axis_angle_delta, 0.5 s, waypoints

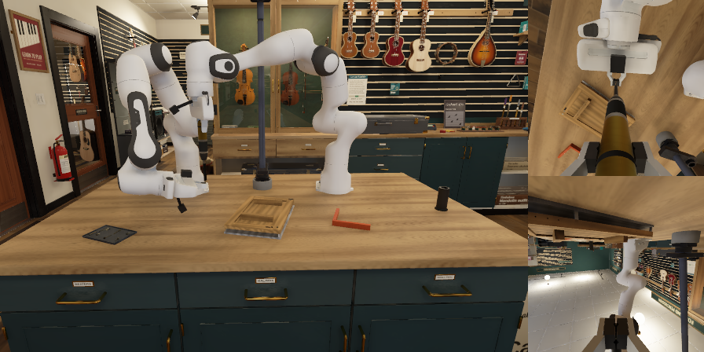R 404 -229 140, -34 93 -16, -94 -34 0, 2. L 400 -217 350, 0 -1 -100, -92 -40 0, 31. Camera 1476 -18 463, -97 2 -26, 2 100 -1

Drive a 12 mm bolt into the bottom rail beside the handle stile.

right position: 0.0 0.0 0.1; gripper: 0.0
left position: 0.0 0.0 -0.4; rotation: -0.11 -0.99 0.04 0.1; gripper: 0.0
